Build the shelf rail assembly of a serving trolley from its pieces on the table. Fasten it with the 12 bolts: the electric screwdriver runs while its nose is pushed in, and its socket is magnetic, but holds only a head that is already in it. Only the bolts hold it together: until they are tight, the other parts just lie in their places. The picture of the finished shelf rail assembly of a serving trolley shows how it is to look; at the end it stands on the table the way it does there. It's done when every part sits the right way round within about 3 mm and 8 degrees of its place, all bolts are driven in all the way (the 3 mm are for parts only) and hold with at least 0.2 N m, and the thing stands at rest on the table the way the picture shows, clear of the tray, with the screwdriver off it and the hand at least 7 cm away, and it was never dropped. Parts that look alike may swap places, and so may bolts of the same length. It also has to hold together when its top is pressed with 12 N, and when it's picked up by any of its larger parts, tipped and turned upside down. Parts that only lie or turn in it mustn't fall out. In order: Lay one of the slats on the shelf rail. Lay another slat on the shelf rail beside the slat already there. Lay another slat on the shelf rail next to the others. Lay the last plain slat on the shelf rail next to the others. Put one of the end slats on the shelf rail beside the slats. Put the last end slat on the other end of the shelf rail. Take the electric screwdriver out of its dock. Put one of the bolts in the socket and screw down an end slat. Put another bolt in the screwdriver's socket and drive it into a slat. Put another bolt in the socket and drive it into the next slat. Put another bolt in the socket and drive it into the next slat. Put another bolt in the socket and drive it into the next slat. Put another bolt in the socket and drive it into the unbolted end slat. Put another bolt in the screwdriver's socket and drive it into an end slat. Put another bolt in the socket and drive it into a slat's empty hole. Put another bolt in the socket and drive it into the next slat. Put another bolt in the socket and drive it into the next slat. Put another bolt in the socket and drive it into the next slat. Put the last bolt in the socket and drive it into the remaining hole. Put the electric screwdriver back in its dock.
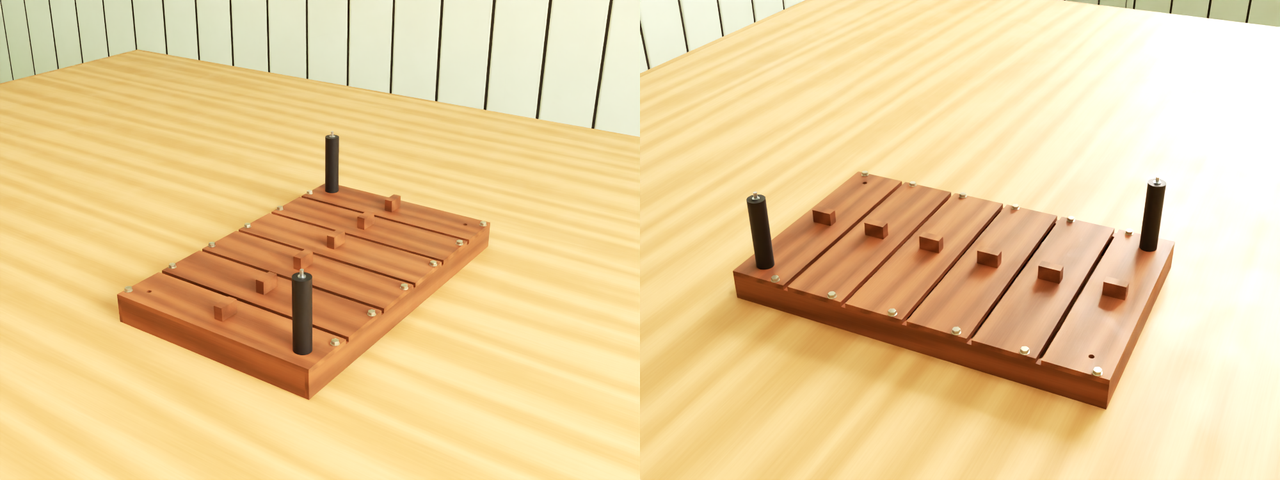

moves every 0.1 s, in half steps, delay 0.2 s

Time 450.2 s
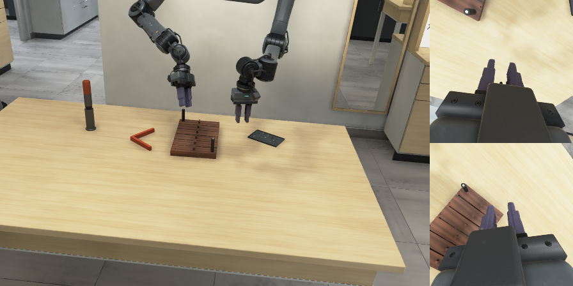C528 R480666633516580443434465433025e423599734 L537671616500600501598500520026e572615691

R387528529519472522500e455432481
R362520538523474522500e454426485
R340512547527480521500e455422491
R325498557528486519500e457420497
R320484565530490515500e462420502
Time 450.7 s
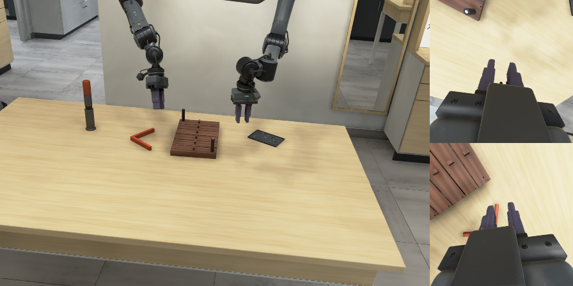C528 R449673640511591461462468413025e411581729 L537671616500600501598500520026e572615691

R323468573530498513500e467422508
R334458576527504509500e469428512
R350452578525506505500e474436515
R372450575523508503500e480446518
R397452566518512502500
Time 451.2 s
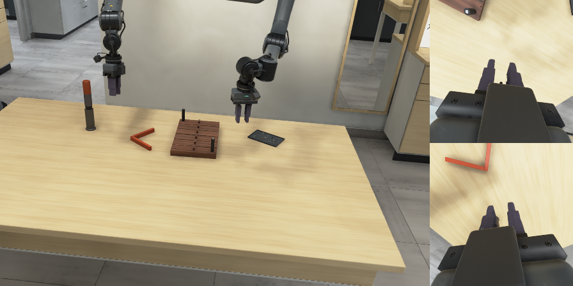C528 R401666660501599487468488406025e401560732 L537672616500600501598500520026e573615691

R422458557514512500500e488466516
R445468543510508499500
R467480526506504499500
R487492512
hold
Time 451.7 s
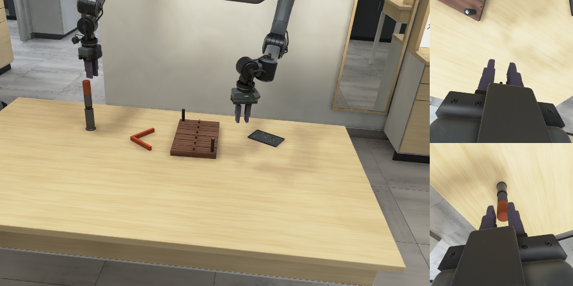C528 R377654675501600500460500408025e396549737 L537671616500600501598500520026e572615691

hold
hold
hold
hold
R500500500
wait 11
R498502500
R492506503
R487510506500500500537
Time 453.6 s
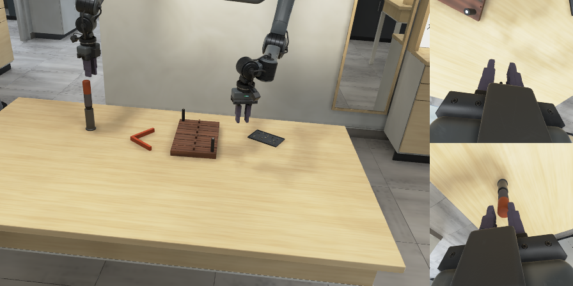C528 R376654676500600500460501409025e396548737 L537671616500600501598500520026e572615691

R479514509
R475516509
R477516509
R483514506
R492510503
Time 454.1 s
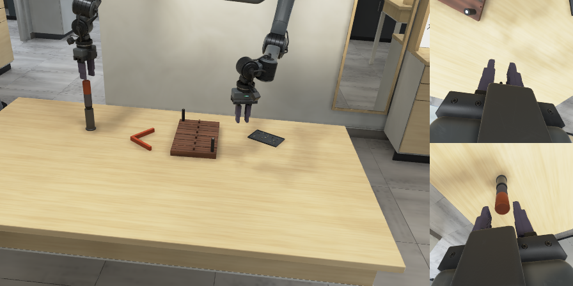C528 R371657678501600500460501409050e396550737 L537671616500600501598500520026e572615691

R498512500e503500494
R500522500
R500534500
R500546502
R500550500
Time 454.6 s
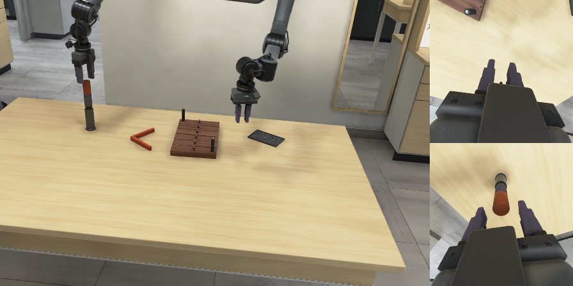C528 R369662678501600500460501409062e397552735 L537671616500600501598500520026e572615691

R498554500
R498552498
R500546498
R502536498
R500524500
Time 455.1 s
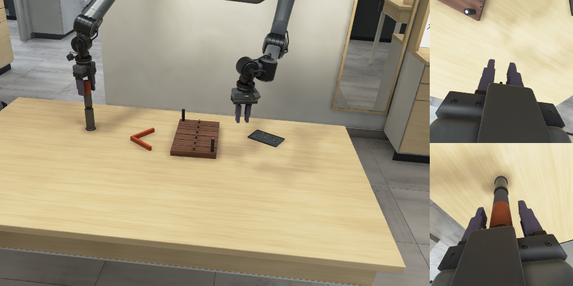C528 R369676678501600501460501409062e402562729 L537671616500600501598500520026e572615691

R500514502
hold
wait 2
R500500500500500500460
R500500500500500500460
R500500500500500500460
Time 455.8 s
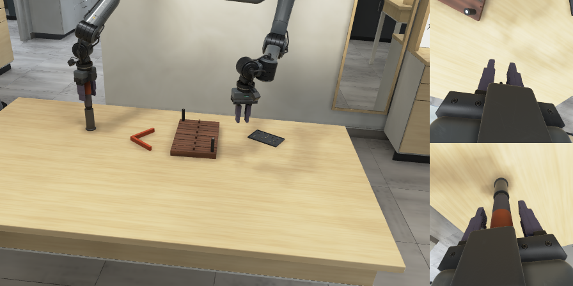C528 R369681679501600500460501409062e405567727 L537671616500600501598500520026e572615691

hold
hold
R500500500500500500460
R500500500500500500466
hold
hold
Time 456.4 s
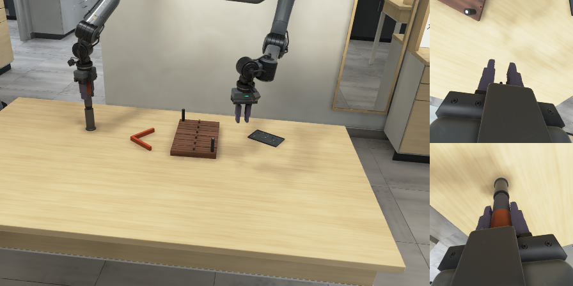C528 R369681679501600500460501409034e405567727 L537671616500600501598500520026e572615691

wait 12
R500494498
R500486498
R500472498
R498456498
R500444500
R500436502
R498432500
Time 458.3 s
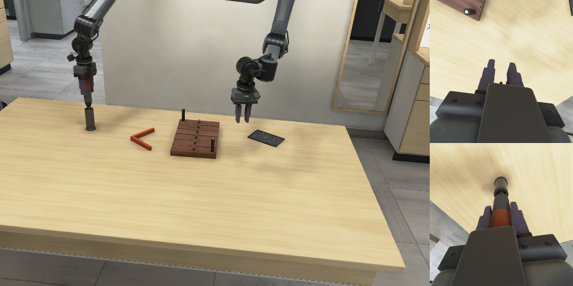C528 R370674678500600500460500409034e402562730 L537671616500600501598500520026e572615691

R498430498
R498436498e486456518
R498448500
R500462502
R502474500
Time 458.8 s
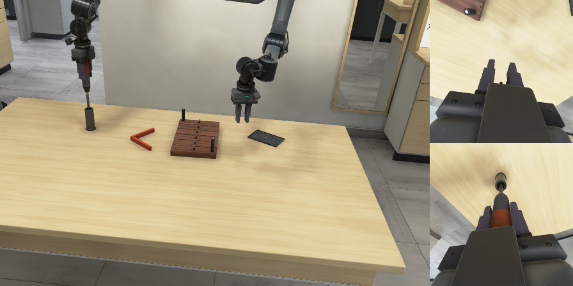C528 R369656678500600500460500409034e396550736 L537671616500600501598500520026e572615691

R500486500
hold
hold
R500498498
hold
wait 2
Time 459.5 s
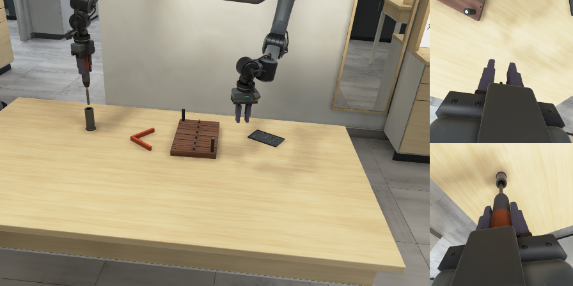C528 R370652679501600500460501409034e395547738 L537671616500600501598500520026e572615691

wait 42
B500501500
B499510499
B496524496
B494538494
B493549493
B493554492
B493552492
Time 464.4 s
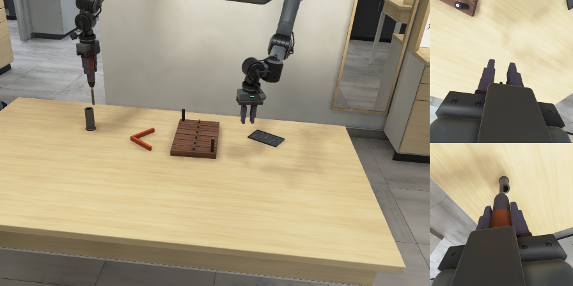C528 R378652679501600500459501409034e405547737 L545671614500600501598500519026e581615689

B494546493
B495535495
B497520497
hold
hold
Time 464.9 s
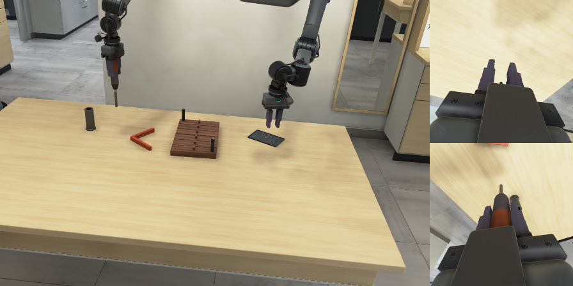C528 R403652676501600500456501410034e430547735 L568671607500600501599500516026e605615681

hold
hold
hold
hold
hold
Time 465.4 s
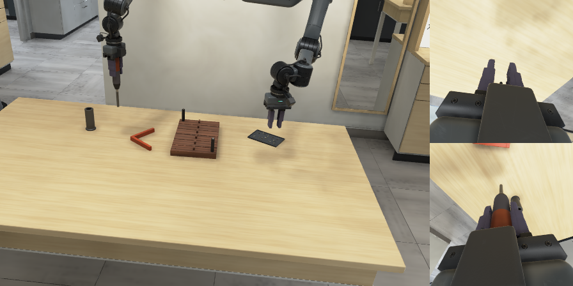C528 R403652677501600500456501410034e431547735 L568671607500600501599500516026e606615681

hold
hold
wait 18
R508498497 L500502504500492500500
R517498494 L501504512500482500483
R537500488500498500500 L503506524500464500500
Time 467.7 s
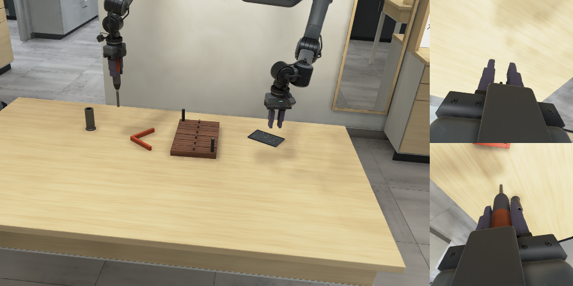C528 R403652677501600500456501410034e431547735 L569671607500600501599500516026e606615681

R556500481500496500500 L504508534500446500500
R576500475500496500500 L507512543500430500500
R587498472500496500500 L510514551500418498500
R591500469500494498500 L510516553500412498500
R591502467500494498500e511500471 L508516553500412500500
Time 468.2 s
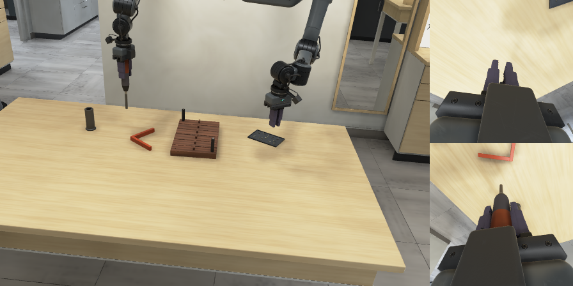C528 R416652672500600500458500409034e432547735 L570673615499600501584500555007e608620691

R593502467500494500500 L506516554500412500500
R593500467500496500500 L507516556500412500500
R593502469500496498500 L507516556500412500500
R595502471500494498500 L509516557500412498500
R593500469500494500500e529502452 L510516555500412498500
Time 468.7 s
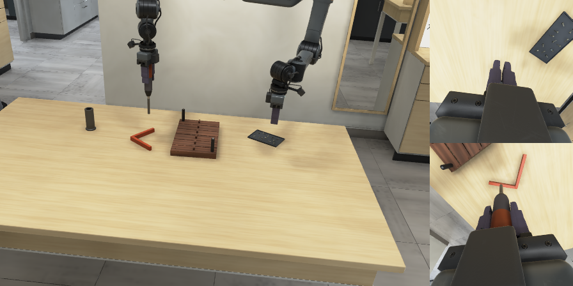C528 R442653664500600500462500407034e435548727 L572678630499600501513500599007e615625708

R593498467500496500500 L510516553500414500500e539504542
R593500465500496500500e536506447 L508516551498412500500
R591500469500494500500 L508516555500412500500e536508536
R581496468500494500500 L508514551500412500500
R570502476e537506457 L506516554500412500500
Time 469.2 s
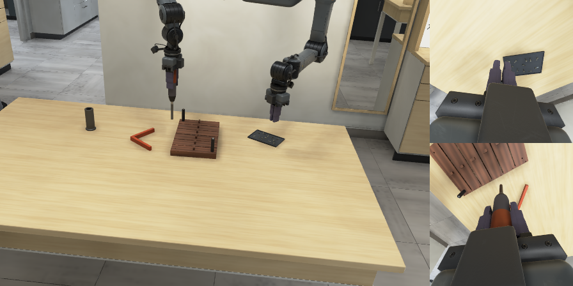C528 R468654656501600501467501406034e443550715 L575682646500600500434500575007e626625720

R550498482500498500500 L508514555500412500500
R531500488 L508516555500414500500
R513500494 L507518556500416500500
L508522551500420500500
L505530540500434500500
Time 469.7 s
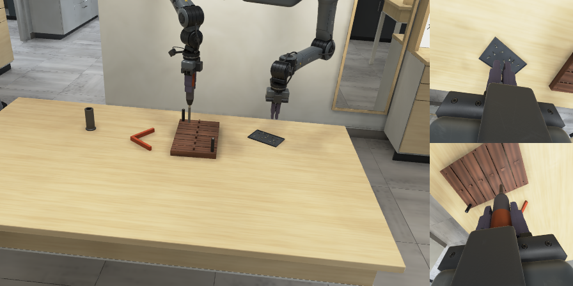C528 R485655649500600501470501405034e451552705 L577686661500600499400500499007e636624728

R500496500 L503540530500454500500
L502546516500472500500
L501548508500488500500
L498538500
L498526500
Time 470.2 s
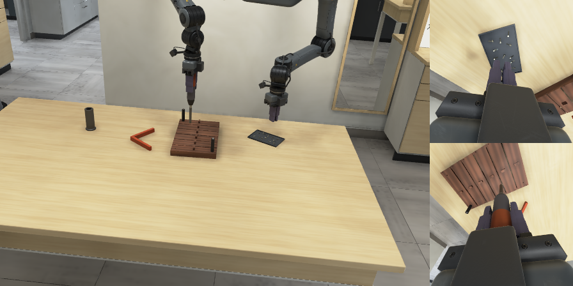C528 R486654649500600501470501405034e452552705 L579696672501600500415500447007e636623735

L500512500
L500504500
hold
hold
hold
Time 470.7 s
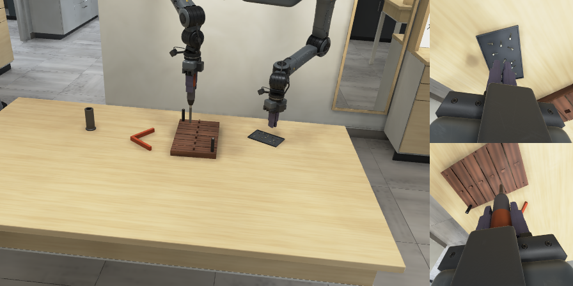C528 R486654649500600501470501405034e452552705 L578702672500600500416500446007e632623737

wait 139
L504504498498496498500
L509512491493492495500
L514524484489488491500
L522538477484480488500e512508468
L527542475482476486500
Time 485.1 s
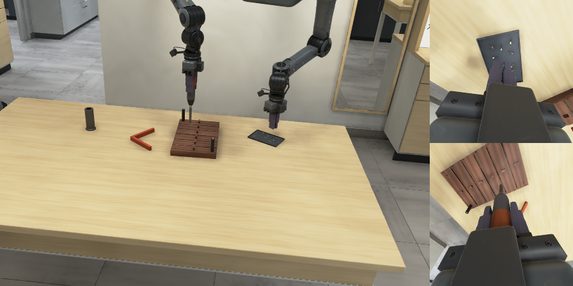C528 R486655649500600501470501405034e452552705 L580704671503600496418501443007e633623736

L524532477484482488500
L514520486489488491500
L505508493
hold
L500500498
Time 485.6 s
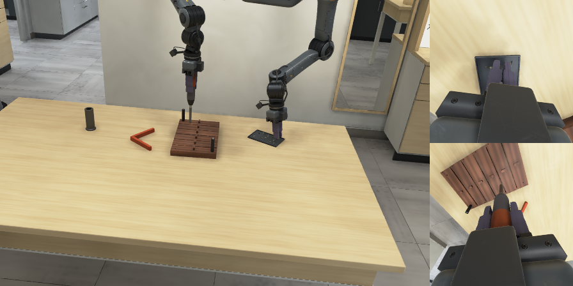C528 R486654649500600501470501405034e452552705 L585713665515598485428501430007e634625729

hold
hold
hold
hold
hold
hold
hold
hold
L500500500
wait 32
L500502500
L498506500
L498512500500502500500
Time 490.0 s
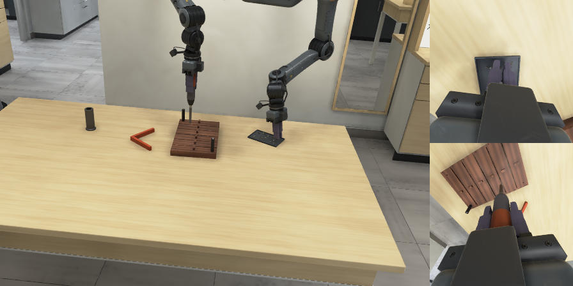C528 R486654649500600501470501405034e452552705 L585713665515598485428501430007e634625728

L498518500
L500520500498502500500
L500518500500504500500
L500514500
L500510498
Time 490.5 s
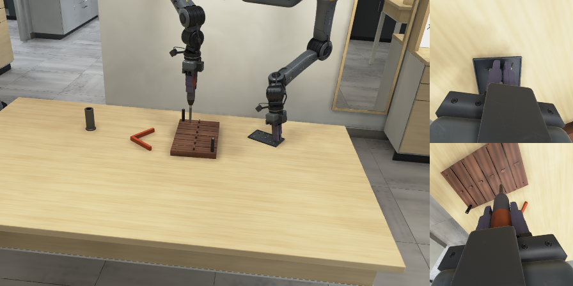C528 R486654649500600501470501405034e452552705 L585717665515598484427500431007e632625729

hold
hold
L500502500498500500493
hold
hold
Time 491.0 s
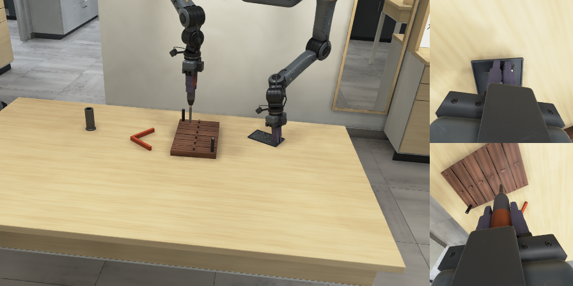C528 R486654649500600501470501405034e452552705 L585719665515598485426501432007e631625729

hold
hold
hold
hold
hold
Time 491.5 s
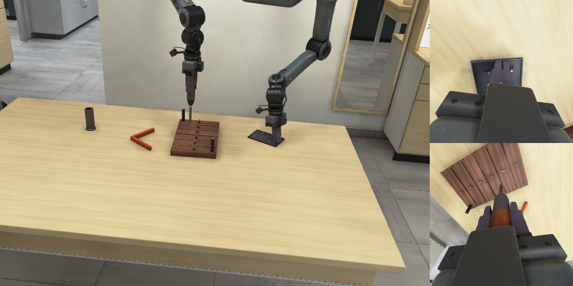C528 R486654649500600501470501405034e452552705 L585719665515598484426500432002e631625729

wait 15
R504496500498498498500 L500498500
R512494499495494495500 L500492500
R526494497491488489500 L501478490502500502500
R542496495484482486500 L501464478504502504500
R561496491478476480500 L499456460506504503500
R573498487473472475500e479514529 L499454442509504505500
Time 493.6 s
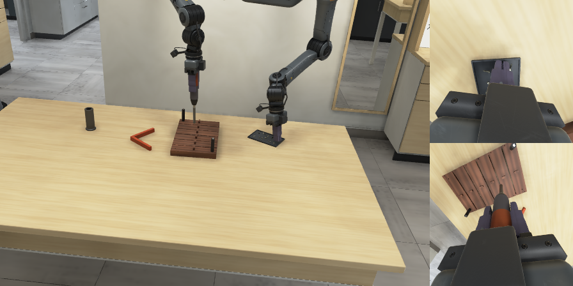C528 R490654649506600495477497403034e450552707 L585715664514598485426500432002e632625729

R579502487469470475500 L495456424511506509500
R581508487465470478500 L496462416513506509500
R583512488463472478500 L498470414515506508500
R585512484461472478500e496540519 L496474412513508511500
R587518484461474480500 L494476412513508511500
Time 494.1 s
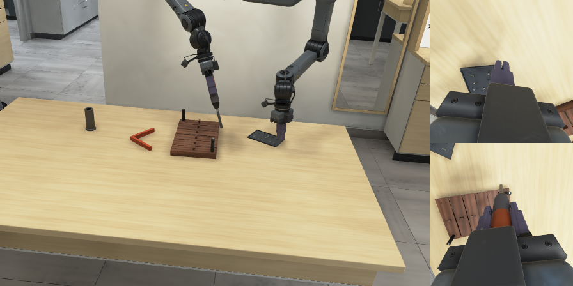C528 R511655646531591473500471404034e445558714 L585704645507600495423502436002e627625722

R589526486460474483500 L496478412513506511500
R591530483458476483500 L496478412511506511500
R592534481456478483500e538570498 L498478414511508511500
R588532482458480487500 L497480422511508509500
R578528481463484490500 L498484432509506507500
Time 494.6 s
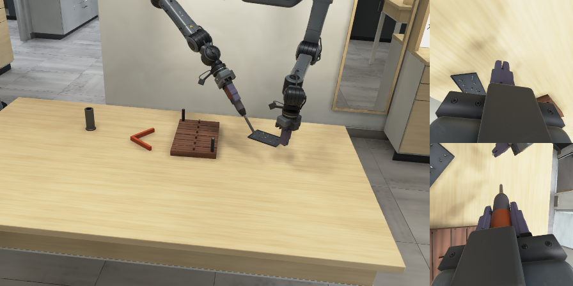C528 R535662641555569453514437424034e448573717 L583698621496600507418501442002e613624703

R559522485473490493500 L498488450507504505500
R539514491481494494500 L498492468505502505500
R520506496490496497500 L498498482
R508500499496498498500
L500500498
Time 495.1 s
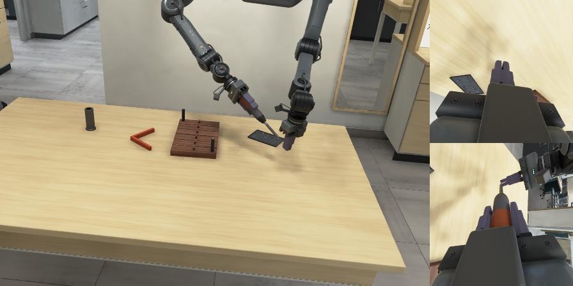C528 R552669638565550444516418445034e460587715 L583694606490598515416500446002e607617683

hold
hold
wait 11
R500500498
R502502496
R505506489
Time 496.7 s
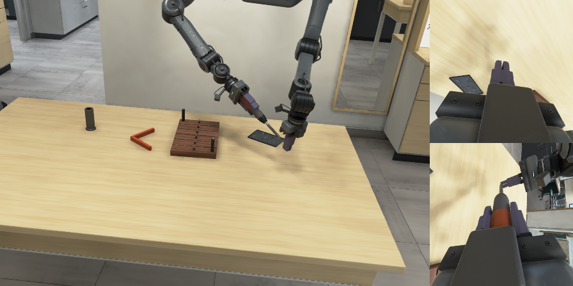C528 R552669637566550443516417446034e460588715 L583694606490598515416500446002e607616682

R508510483
R510512479
R510514479
R510512481
R507510487 L500496500
